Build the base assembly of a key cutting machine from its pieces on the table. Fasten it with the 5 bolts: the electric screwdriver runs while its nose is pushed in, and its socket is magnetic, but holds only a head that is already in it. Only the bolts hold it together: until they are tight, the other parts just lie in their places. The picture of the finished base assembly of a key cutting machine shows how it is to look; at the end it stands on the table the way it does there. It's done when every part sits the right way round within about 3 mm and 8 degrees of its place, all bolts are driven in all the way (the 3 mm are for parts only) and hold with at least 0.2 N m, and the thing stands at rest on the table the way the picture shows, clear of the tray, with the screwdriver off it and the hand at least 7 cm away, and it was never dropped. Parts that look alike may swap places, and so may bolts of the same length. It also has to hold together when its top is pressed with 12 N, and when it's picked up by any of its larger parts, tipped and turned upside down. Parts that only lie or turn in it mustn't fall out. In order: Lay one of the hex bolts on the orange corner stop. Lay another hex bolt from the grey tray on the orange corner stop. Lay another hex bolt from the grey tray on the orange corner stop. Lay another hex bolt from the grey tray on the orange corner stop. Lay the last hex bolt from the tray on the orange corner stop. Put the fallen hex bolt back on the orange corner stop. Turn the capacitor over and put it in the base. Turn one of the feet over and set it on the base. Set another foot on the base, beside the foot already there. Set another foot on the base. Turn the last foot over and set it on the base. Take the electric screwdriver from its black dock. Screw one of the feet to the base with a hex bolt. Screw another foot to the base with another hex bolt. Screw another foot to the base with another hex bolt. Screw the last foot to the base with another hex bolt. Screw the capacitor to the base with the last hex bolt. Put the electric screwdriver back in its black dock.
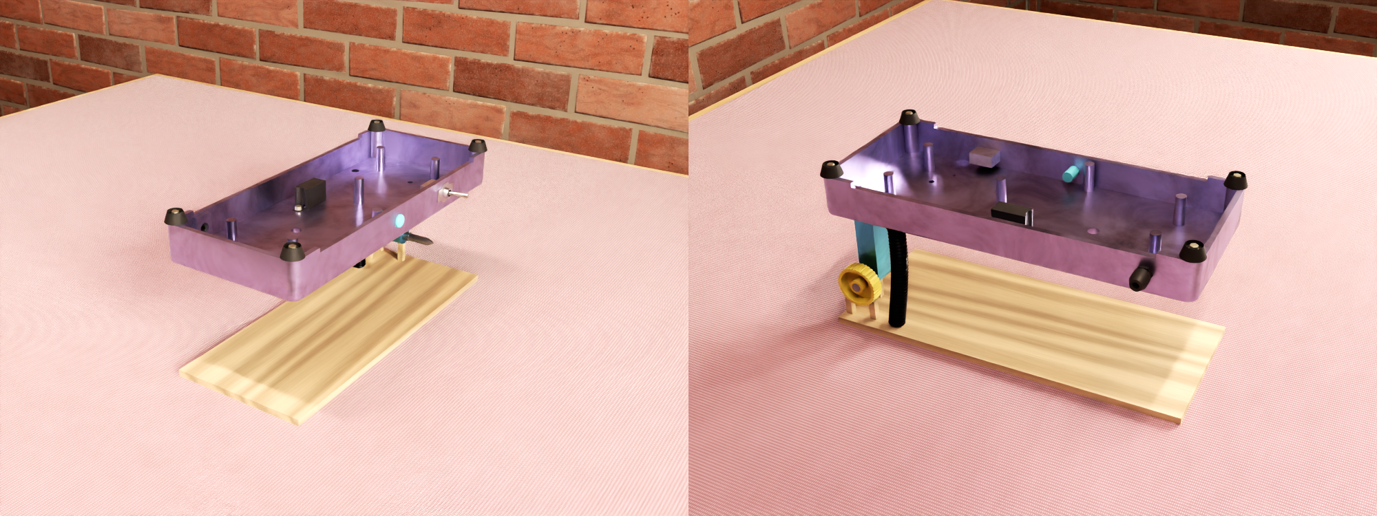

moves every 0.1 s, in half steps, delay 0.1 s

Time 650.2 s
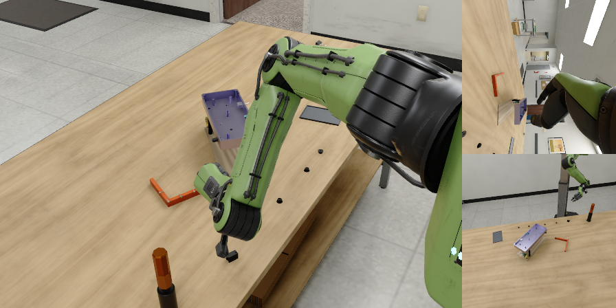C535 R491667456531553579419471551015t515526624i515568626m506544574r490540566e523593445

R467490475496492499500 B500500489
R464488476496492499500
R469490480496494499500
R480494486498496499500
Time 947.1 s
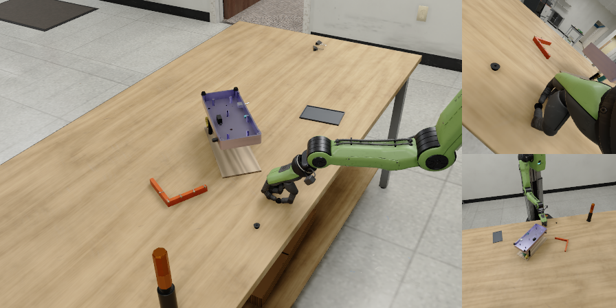C535 R527735515499600500407499537005t518532606i518560608m507544566r490541559e621677496

Rm500501499
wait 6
Rt499502499
hold
hold
hold
hold
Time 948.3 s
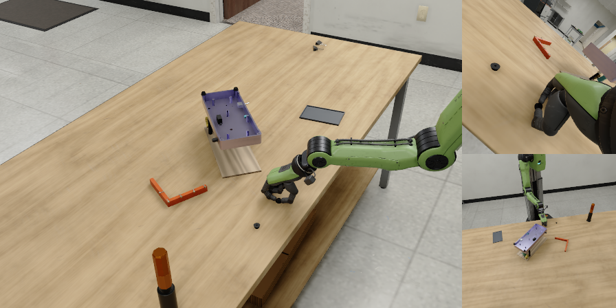C535 R527735515499600500407499537005t518532607i518560608m507545566r490541559e621677496

R502492501
R502474501
R500462500500502500500
R500460500
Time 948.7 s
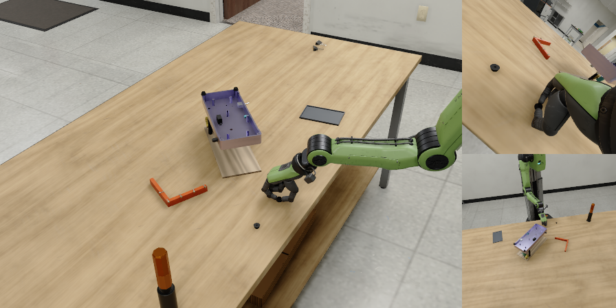C535 R527732515499600500407499538005t517532607i518560608m507545566r490541559e622677497

R500472500
hold
R498498499
hold
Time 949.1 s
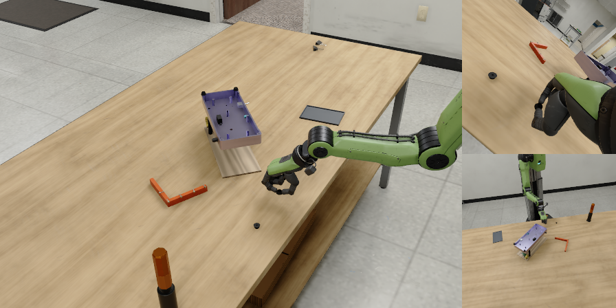C535 R527727515499600500408499539005t517532607i518560608m507545566r490541559e622677497

hold
R501500498500500500500
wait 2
B505500500
B517500500
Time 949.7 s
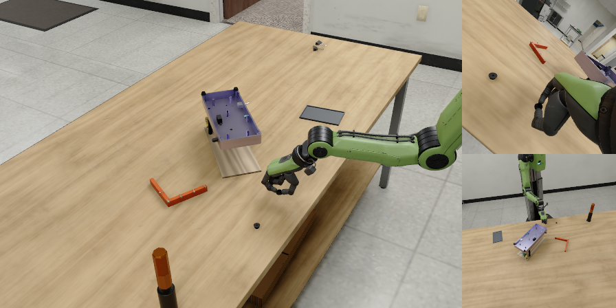C535 R527726515499600500408500538005t517532607i518560608m507545566r490541559e622677497

R497502501i501496498 B530500500
B535500500
B529500499
B514500499
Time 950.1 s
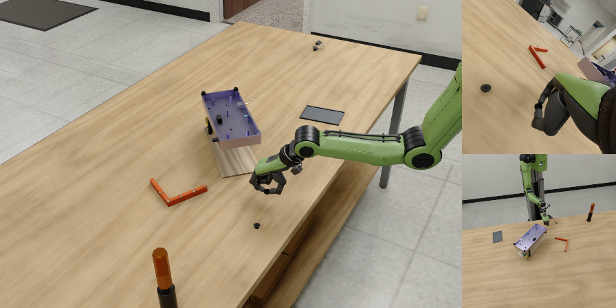C535 R516727516499600500408499538005t517532607i518560608m507545566r490541559e611677498

R512494502 B495500493
R519494511501504503500 B477500484
R525496524502506501500 B465501476
R523498525502506501500 B464501475
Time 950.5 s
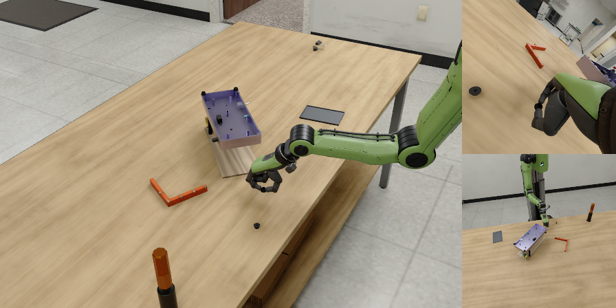C535 R519727520500600500409500542005t517532607i518560608m507545566r490541559e614677500

R510498512 B475500483
R488500491500498500500 B490500494
R472504479498494499500
R473506479498494499500
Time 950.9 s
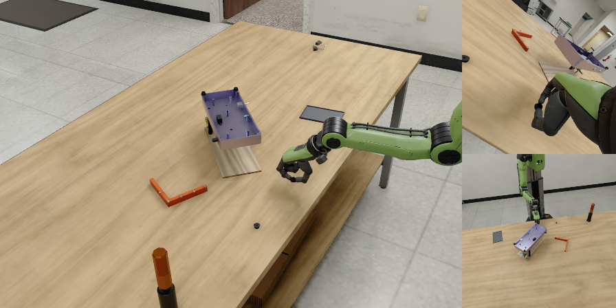C535 R538726527499600501412498548005t517532607i518560608m507545566r490541559e630677501

R490500486498496499500
R502496494
hold
R497500497
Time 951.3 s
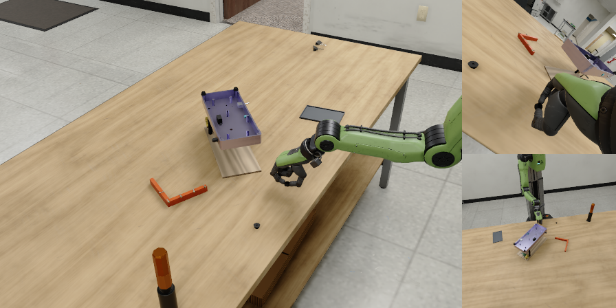C535 R534726524499600500411499546005t517532607i518560608m507545566r490541559e627677499

hold
R500500500
hold
hold
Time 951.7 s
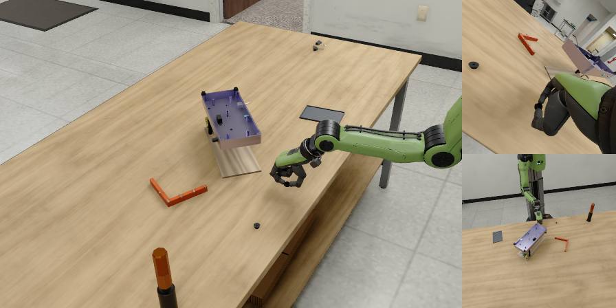C535 R534727524499600500411500545005t517532607i518560608m507545566r490541559e627677499

Rt501502499
hold
hold
R497490503
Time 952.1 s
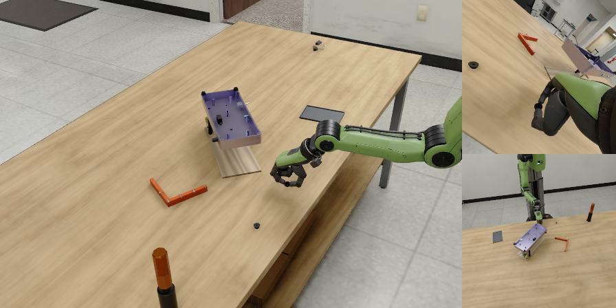C535 R534727524499600500411499546005t518532607i518560608m507545566r490541559e627677499

R488472510500502500500
R480454518500506500500
R478440526503508499500
R475426531503508499500
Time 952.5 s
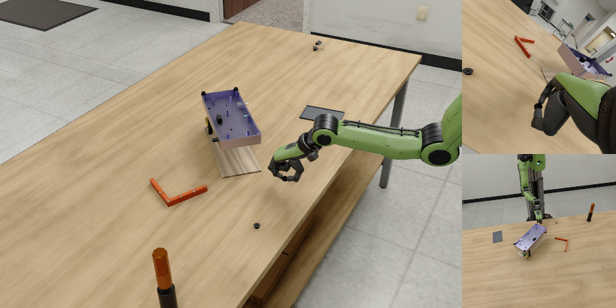C535 R531721526499600500412499548005t518532607i518560608m507545566r490541559e625676501

R472418534503510499500
R472412536501512498500
R475414538501512498500
R477422545500514500500t499502499
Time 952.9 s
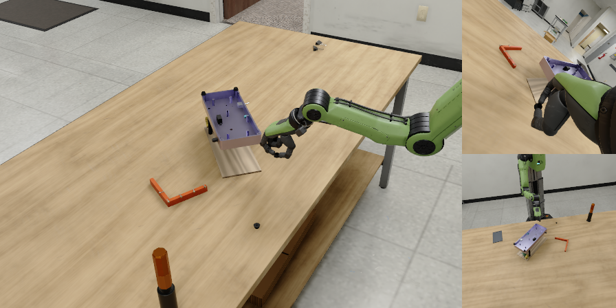C535 R526704534500600502416499554005t518532607i518559608m507545566r490541559e616671506

R475434555500516500500
R474458559500516500500
R476488559499514502500
R480508552499512502500
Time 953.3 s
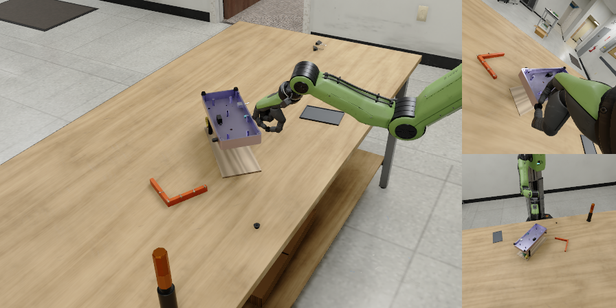C535 R520690545501600501423500563005t517532607i518559608m507545566r490541559e606663513

R488512545499510502500t501502499
R494508532499508502500
hold
hold
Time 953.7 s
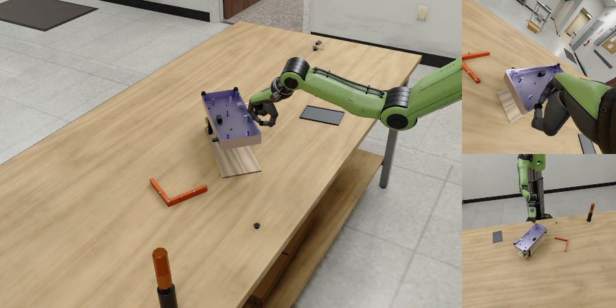C535 R517692554500600500428500569005t518532607i518559608m507545566r490541559e603658516

hold
R500500500
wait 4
Rt500502498
hold
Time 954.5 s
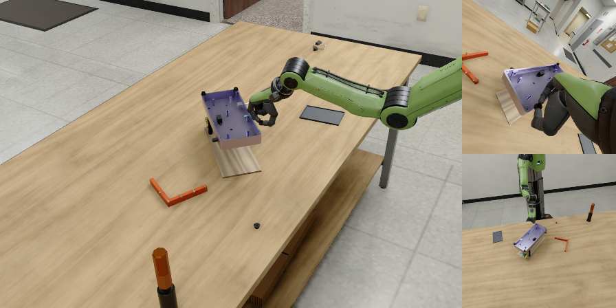C535 R517692555499600501428499570005t518532607i518559608m507545566r490541559e603658517

hold
hold
hold
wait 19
Rt499501499
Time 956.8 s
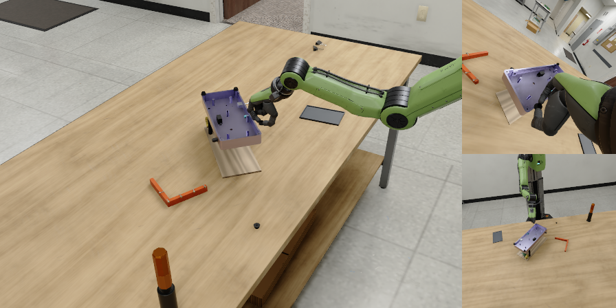C535 R517692554499600501428499570005t518532607i518559608m507545566r490541559e603658517

hold
hold
Rt500502499
hold
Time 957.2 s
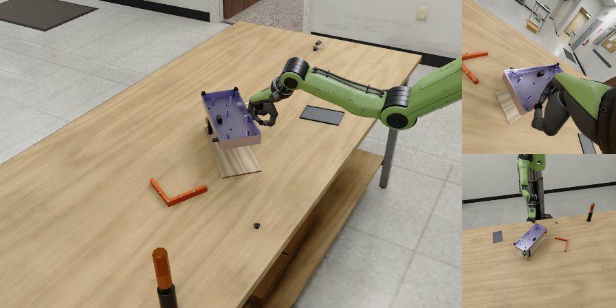C535 R517692554499600501428499570005t517532607i518559608m507545566r490541559e603658517

hold
hold
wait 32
Rt501502498
hold
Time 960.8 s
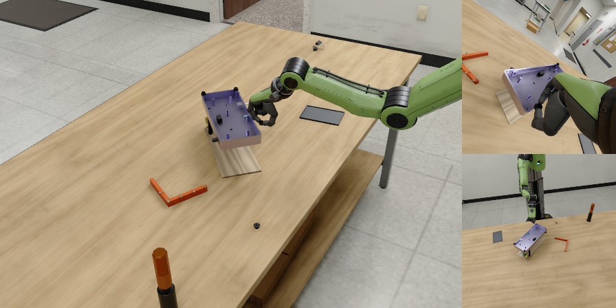C535 R517692554499600501428499570005t517532607i518559608m507545566r490541559e603658517

hold
hold
hold
hold
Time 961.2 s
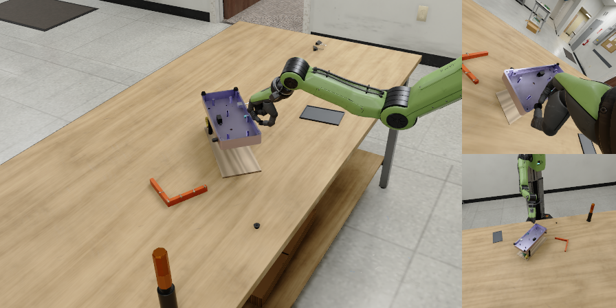C535 R517692554499600501428499570005t518532607i518559608m507545566r490541559e603658517

hold
R499502497500498500500t499502499
R495514496500496500500
R492524493500496500500
R491524490499496502500
R493522491499496502500
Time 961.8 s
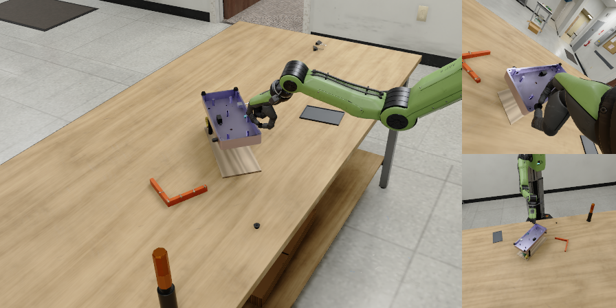C535 R516695554500600501427499568005t517532607i518559608m507545566r490541559e602659516

R496516494500496500500
R499512497
hold
hold
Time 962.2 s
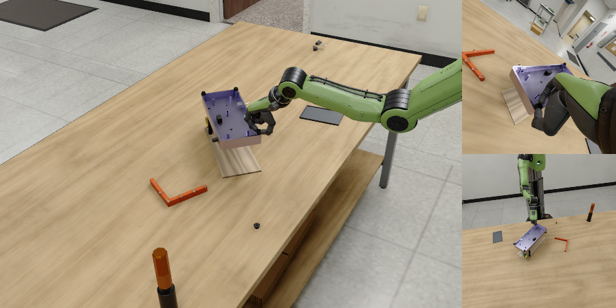C535 R514698552499600500425499566005t517532607i518559608m507545566r490541559e602659514

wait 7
R500500500
R500502500
hold
R500504500
hold
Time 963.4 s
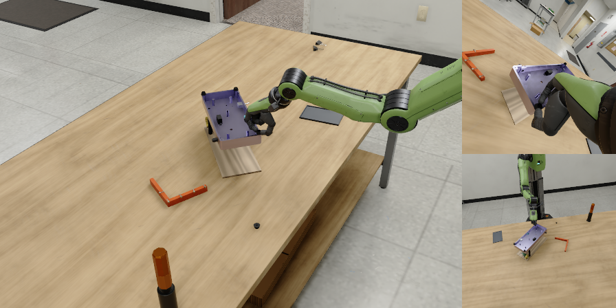C535 R514699552499600500425499566005t517532607i518559608m507545566r490541559e602659514

hold
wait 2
Rt501502499
hold
hold
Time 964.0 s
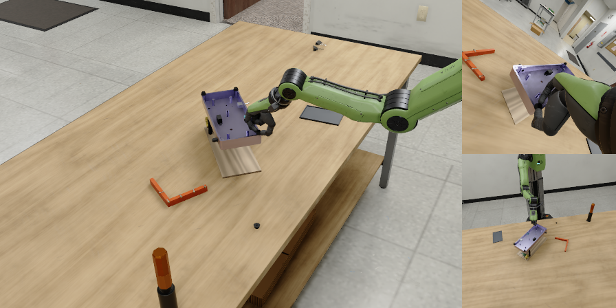C535 R514699552499600500425499566005t517532607i518559608m507545566r490541559e602659514

hold
Rt500501499
Ri500498499
Rt500499500i500501500
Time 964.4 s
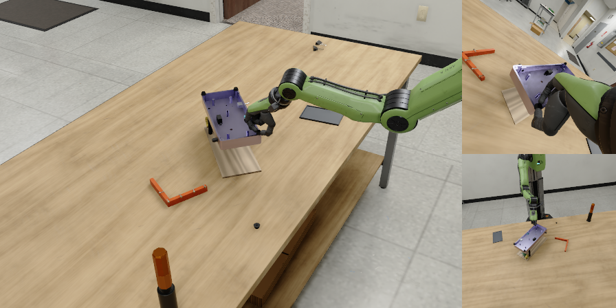C535 R514699552499600500425499566005t518532607i518559608m507545566r490541559e602659514

R500502500t500498500i500502500
Rt500496500i500503500
Rt500495501i500505500
Rt500498500i499504500m500499504r500499503
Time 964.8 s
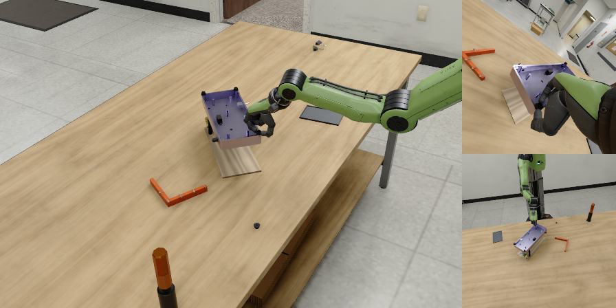C535 R514699552499600500425499566008t518530607i518561608m507545566r490541559e602659514

Rm500499505r500499505
Rm500500506r500499505
Rr500500503
Rm499500503r500500502
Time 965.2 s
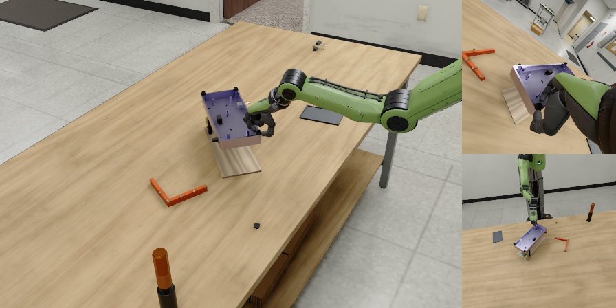C535 R514699552499600500425499566012t518528607i517565608m507544572r490540564e602659514

hold
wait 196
R500492500
R498472499500502500500
R498454499
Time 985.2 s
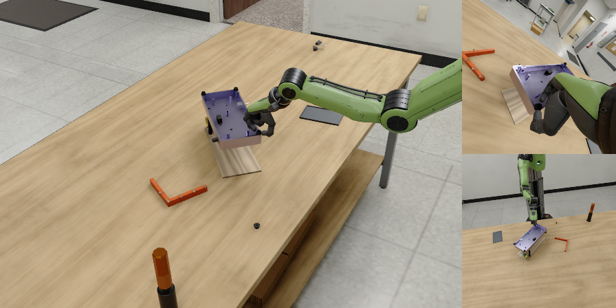C535 R514698552499600500425499566012t518528607i517565608m506544574r490540566e602659514

R500446500500502500500
R502454501500502500500
R500474500
hold
